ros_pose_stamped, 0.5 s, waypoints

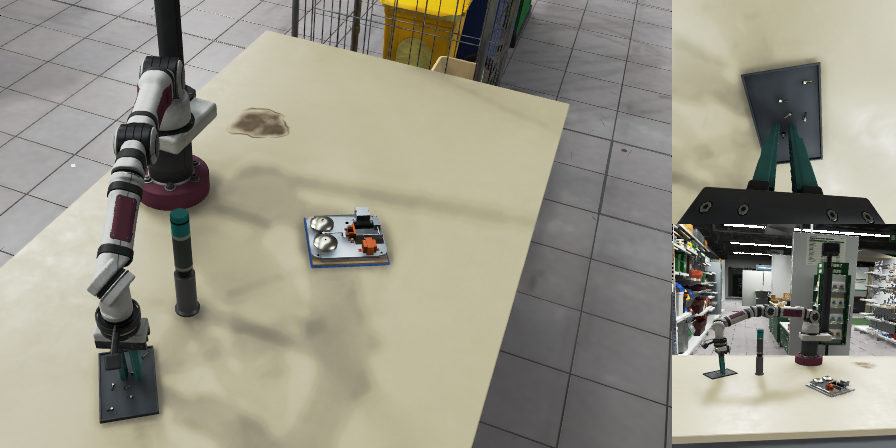R 222 -507 776, -4 8 -100, -93 -38 0, 13. Camera 786 -1160 1820, -24 73 -64, 93 36 7
pose: {position: {x: 0.2222, y: -0.5066, z: 0.7757}, orientation: {x: -0.829, y: 0.558, z: 0.037, w: 0.023}}
gripper: {position: 0.0128}

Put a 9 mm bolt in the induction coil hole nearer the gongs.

pose: {position: {x: 0.2225, y: -0.5067, z: 0.7787}, orientation: {x: -0.829, y: 0.558, z: 0.037, w: 0.023}}
gripper: {position: 0.0000}
